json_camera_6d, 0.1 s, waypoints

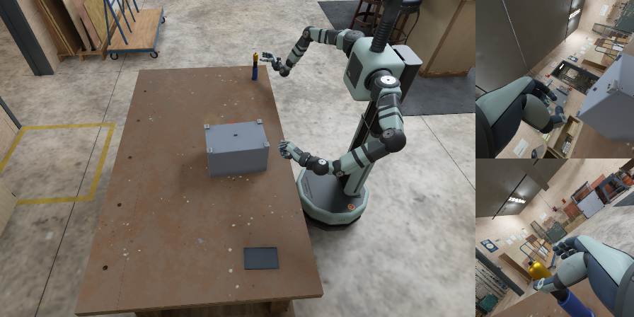R 172 -706 2059, -96 -25 13, 28 -75 61, 66, tips 13 0 104, 18 78 105, 4 79 105, -10 79 102. L 185 -33 1328, -71 13 69, 39 89 24, 6, tips 14 -26 91, 15 -53 92, 5 -37 62, -9 -34 55. Base. Camera 1251, 0 -67 -75
{"right": {"position": [0.172, -0.706, 2.059], "rotation": [0.055, -0.617, -0.785, 0.280, -0.745, 0.605], "gripper": 0.066, "thumb": [0.013, 0.000, 0.104], "index": [0.018, 0.078, 0.105], "middle": [0.004, 0.079, 0.105], "ring": [-0.010, 0.079, 0.102]}, "left": {"position": [0.185, -0.033, 1.328], "rotation": [0.583, -0.441, 0.682, 0.394, 0.888, 0.238], "gripper": 0.006, "thumb": [0.014, -0.026, 0.091], "index": [0.015, -0.053, 0.092], "middle": [0.005, -0.037, 0.062], "ring": [-0.009, -0.034, 0.055]}, "base": [0.000, 0.000, 0.000]}

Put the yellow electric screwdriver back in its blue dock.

{"right": {"position": [0.177, -0.704, 2.058], "rotation": [0.049, -0.618, -0.785, 0.279, -0.746, 0.604], "gripper": 0.066, "thumb": [0.012, 0.000, 0.104], "index": [0.018, 0.079, 0.105], "middle": [0.004, 0.079, 0.105], "ring": [-0.010, 0.080, 0.102]}, "left": {"position": [0.185, -0.033, 1.327], "rotation": [0.583, -0.441, 0.682, 0.394, 0.888, 0.237], "gripper": 0.006, "thumb": [0.014, -0.026, 0.091], "index": [0.015, -0.053, 0.092], "middle": [0.005, -0.037, 0.061], "ring": [-0.009, -0.034, 0.054]}, "base": [0.000, 0.000, 0.000]}
